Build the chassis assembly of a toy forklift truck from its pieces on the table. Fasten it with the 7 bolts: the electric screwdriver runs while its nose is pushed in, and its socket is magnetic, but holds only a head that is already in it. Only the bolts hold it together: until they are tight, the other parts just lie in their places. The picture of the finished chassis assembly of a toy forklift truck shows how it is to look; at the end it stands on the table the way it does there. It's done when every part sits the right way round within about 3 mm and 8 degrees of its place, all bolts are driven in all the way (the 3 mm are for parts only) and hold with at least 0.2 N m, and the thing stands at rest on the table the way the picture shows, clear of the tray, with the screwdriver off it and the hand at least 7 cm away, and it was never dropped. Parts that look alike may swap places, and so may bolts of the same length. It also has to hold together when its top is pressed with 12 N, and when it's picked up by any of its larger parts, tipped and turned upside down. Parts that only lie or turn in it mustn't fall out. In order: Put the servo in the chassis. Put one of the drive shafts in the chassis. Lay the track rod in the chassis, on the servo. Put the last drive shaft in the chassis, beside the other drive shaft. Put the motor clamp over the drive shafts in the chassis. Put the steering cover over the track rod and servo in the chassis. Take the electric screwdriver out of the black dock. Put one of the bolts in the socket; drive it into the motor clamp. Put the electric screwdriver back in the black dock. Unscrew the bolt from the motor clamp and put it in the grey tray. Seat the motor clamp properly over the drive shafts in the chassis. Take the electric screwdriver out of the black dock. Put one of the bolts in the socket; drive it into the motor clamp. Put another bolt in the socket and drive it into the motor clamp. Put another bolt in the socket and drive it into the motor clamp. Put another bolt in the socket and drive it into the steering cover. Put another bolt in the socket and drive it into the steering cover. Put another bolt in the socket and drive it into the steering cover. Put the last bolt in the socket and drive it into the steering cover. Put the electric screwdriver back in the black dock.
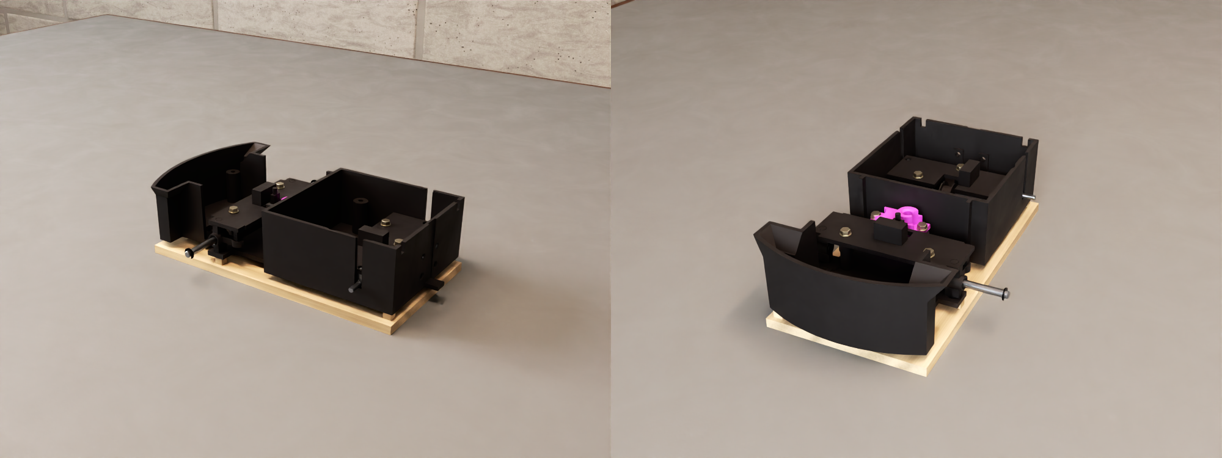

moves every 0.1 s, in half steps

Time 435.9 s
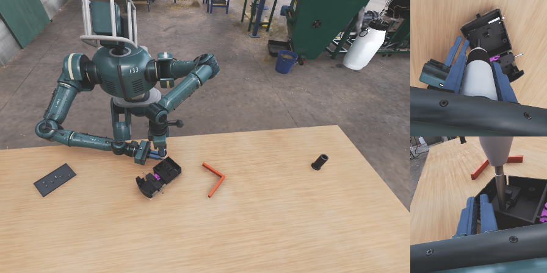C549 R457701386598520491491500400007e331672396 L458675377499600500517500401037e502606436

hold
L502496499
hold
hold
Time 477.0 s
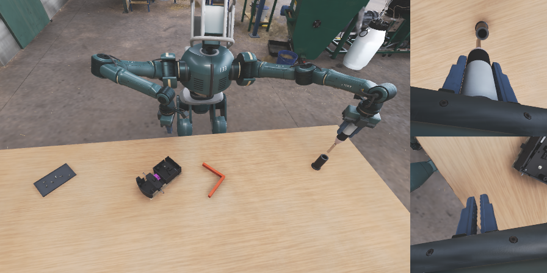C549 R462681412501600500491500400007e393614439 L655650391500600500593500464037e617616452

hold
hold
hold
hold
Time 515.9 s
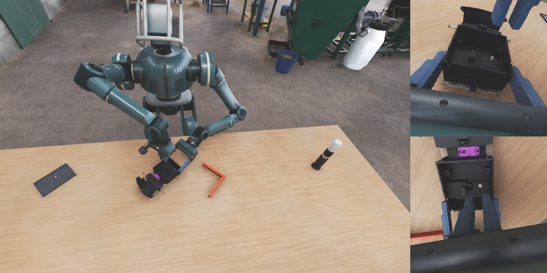C549 R458692377500600499415501552013e395606405 L466706378437531429425499566093e555698468

hold
hold
hold
hold
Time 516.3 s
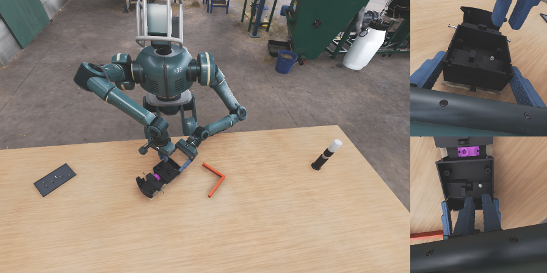C549 R458692377500600499415501552013e395606405 L466706378437531429425499566093e555698468

hold
hold
hold
hold
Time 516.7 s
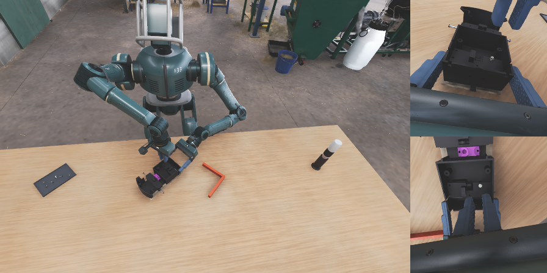C549 R458692377500600499415501552013e395606405 L466706378437531429425499566093e555698468

hold
hold
hold
hold
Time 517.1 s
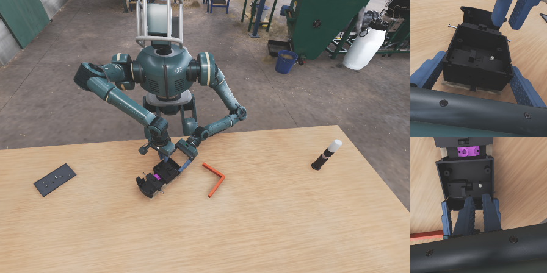C549 R458692377500600499415501552013e395606405 L466706378437531429425499566093e555698468

hold
hold
hold
hold
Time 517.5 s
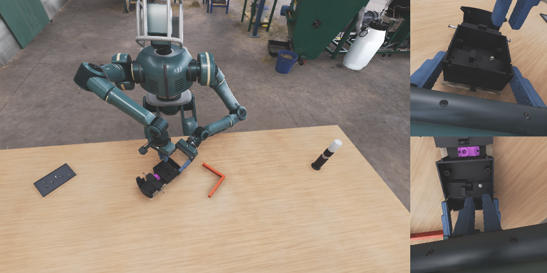C549 R458692377500600499415501552013e395606405 L466706378437531429425499566093e555698468

hold
hold
hold
hold
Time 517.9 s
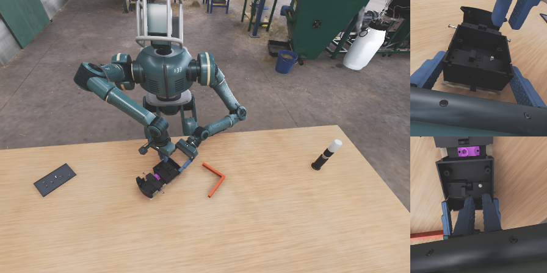C549 R458692377500600499415501552013e395606405 L466706378437531429425499566093e555698468

hold
hold
hold
hold
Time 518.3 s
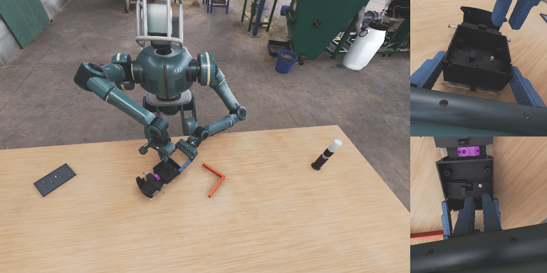C549 R458692377500600499415501552013e395606405 L466706378437531429425499566093e555698468

hold
hold
hold
hold
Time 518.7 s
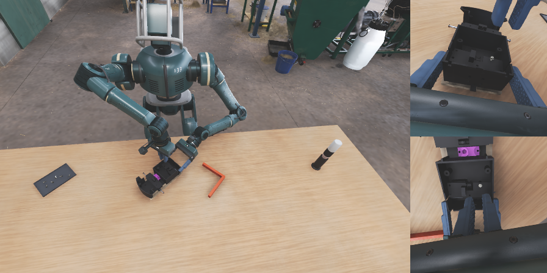C549 R458692377500600499415501552013e395606405 L466706378437531429425499566093e555698468

hold
hold
hold
hold
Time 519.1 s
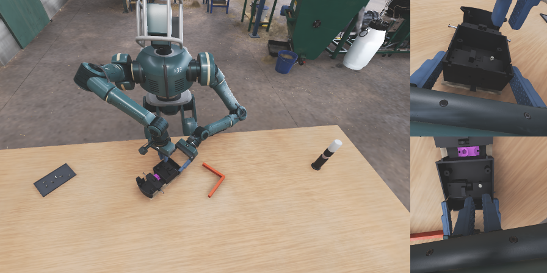C549 R458692377500600499415501552013e395606405 L466706378437531429425499566093e555698468

hold
hold
hold
hold
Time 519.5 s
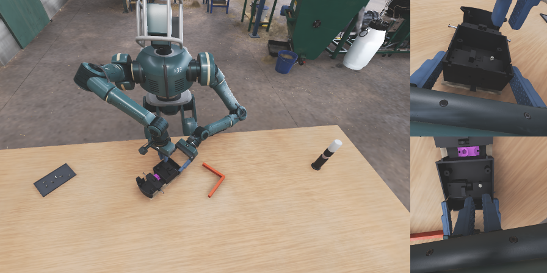C549 R458692377500600499415501552013e395606405 L466706378437531429425499566093e555698468

hold
hold
hold
R500508500500504500500
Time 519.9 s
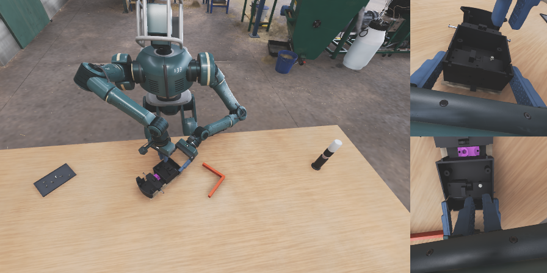C549 R458692377500600499415501553013e395606405 L466706378437531429425499566093e555698468

R500522500500510500500
R498538501500516500500
R496548502500520500500e502530486
R497550504503520501500
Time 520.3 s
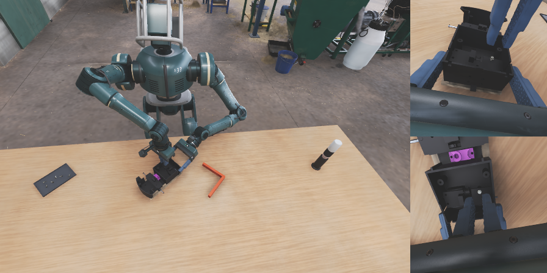C549 R458701377500600500422500563013e396610403 L466706378437531429425499566093e555698468

R496544502502516499500
R500532500500510500500e503520492
R500522500
R500514500e496516493
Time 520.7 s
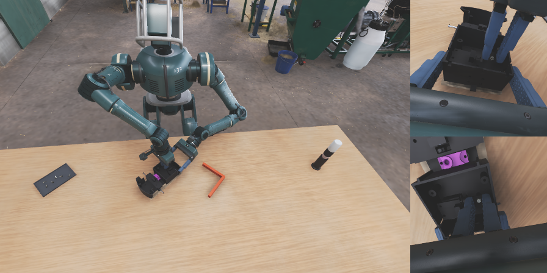C549 R458708377500600500426500568013e397615401 L466706378437531429425499566093e555698468

R500506500
hold
hold
hold
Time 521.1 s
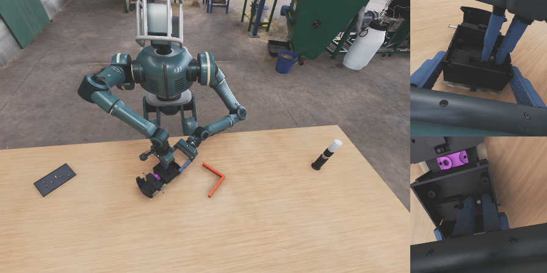C549 R458708377500600500426500568013e396616401 L466706378437531429425499566093e555697468

hold
hold
R500498500
hold
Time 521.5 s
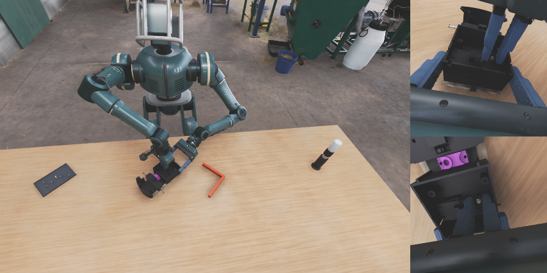C549 R458708377500600500426500568013e396616401 L466706378437531429425499566093e555697468

hold
hold
hold
hold
